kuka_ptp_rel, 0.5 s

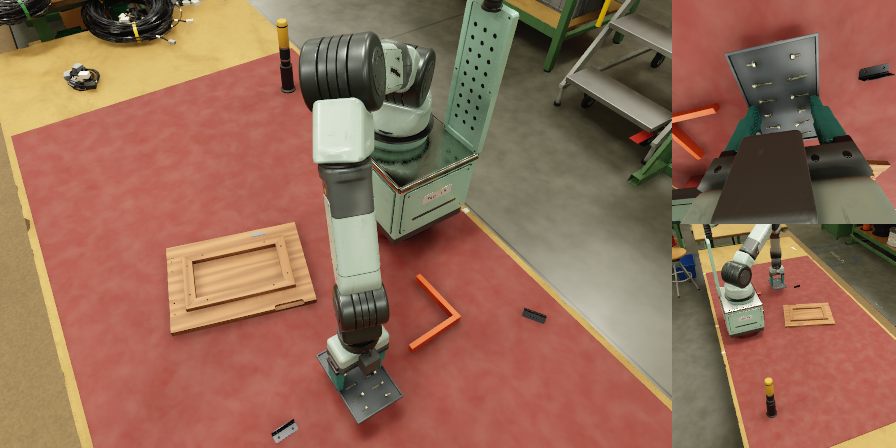R joints -36 54 17 102 -29 29 -18, 326 335 833, 1 0 -100, 100 0 1, 72. Camera 551 655 1690, -33 -57 -76, -86 51 -1

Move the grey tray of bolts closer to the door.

PTP_REL {A1 0.53, A2 -2.35, A3 -6.84, A4 3.61, A5 10.31, A6 -3.72, A7 18.20}
GRIP(79.5)
